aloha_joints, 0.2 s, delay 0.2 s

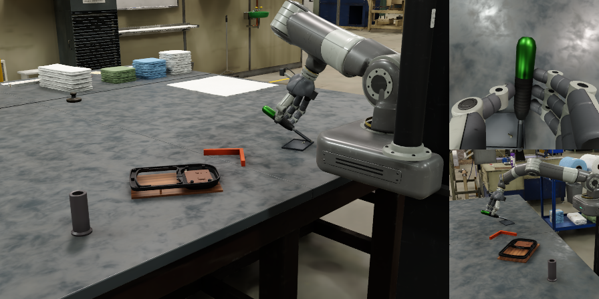R joints 6 71 -62 75 66 92 -29, 701 -355 79, 44 24 -87, 23 -96 -14, 24, tips 0 -26 175, 30 22 178, 0 22 178, -30 21 178. Torso joints 707. Base. Camera -533 1065 542, 70 -64 -30, -68 -73 -1
[0.111, 1.242, -1.076, 1.306, 1.146, 1.603, -0.509, 0.16, 0.000, -0.026, 0.175, 0.030, 0.022, 0.178, 0.000, 0.022, 0.178, -0.030, 0.021, 0.178, 0.707, 0.000, 0.000, 0.000]

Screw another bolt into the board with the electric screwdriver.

[-0.009, 1.240, -1.142, 1.408, 1.231, 1.446, -0.433, 0.06, 0.000, -0.004, 0.167, 0.030, 0.009, 0.174, 0.000, 0.009, 0.173, -0.030, 0.009, 0.174, 0.707, 0.000, 0.000, 0.000]
